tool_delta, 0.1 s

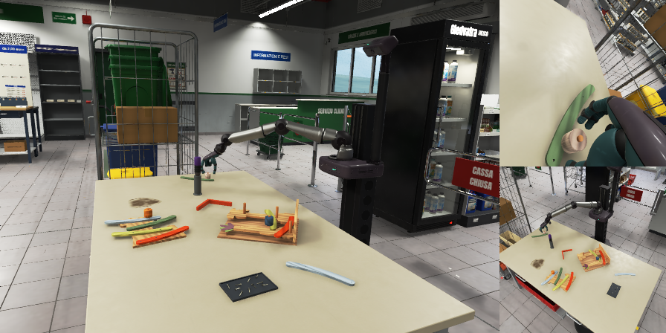R -244 518 2131, 0 100 0, -99 0 17, 54, tips 15 12 125, 24 82 126, 6 81 125, -10 40 66, -21 39 59. Base. Camera 573, 1 22 98, 100 -3 0

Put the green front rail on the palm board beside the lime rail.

R498503503500500500499t500500500i500500500m500500500r500500499l500500500
